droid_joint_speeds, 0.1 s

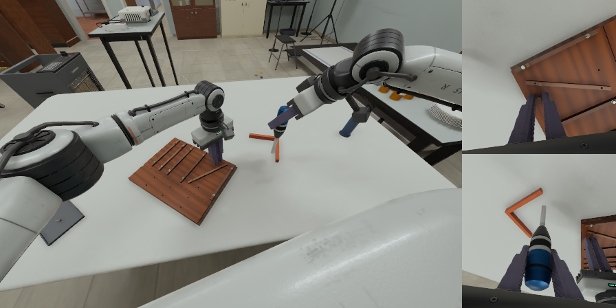R joints 98 83 -88 129 -99 68 -151, 461 -299 185, 51 18 -84, -33 94 0, 37. L joints 83 -11 -91 53 84 -85 87, 497 -99 33, 0 -1 -100, -39 92 -1, 14. Torso joints 290. Base. Head -20 50. Camera 143 -27 495, 60 -22 -77, -34 -94 0

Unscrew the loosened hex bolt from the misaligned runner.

[-0.01, -0.01, -0.01, -0.01, -0.01, -0.01, 0.00, 0.79, -0.04, 0.02, 0.07, 0.00, -0.05, -0.03, -2.10, 0.89, 0.004, 0.000, 0.000, 0.00, 0.00, 0.00]
